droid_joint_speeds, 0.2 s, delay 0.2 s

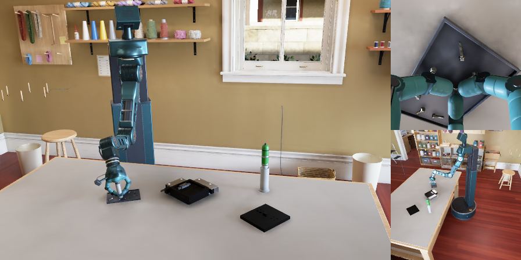R joints 21 24 84 19 -77 161, 535 -127 764, -7 12 -99, -100 -3 7, 9, tips 0 -13 136, 11 6 136, -11 7 137. Torso joints 612. Base. Camera 2071 -161 1548, -92 24 -30, 26 97 -3

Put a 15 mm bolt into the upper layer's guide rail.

[0.00, 0.00, -0.01, 0.00, 0.01, -0.01, 0.98, 0.000, 0.026, -0.001, -0.024, -0.011, 0.002, 0.022, -0.015, -0.001, 0.000, 0.000, 0.000, 0.00]
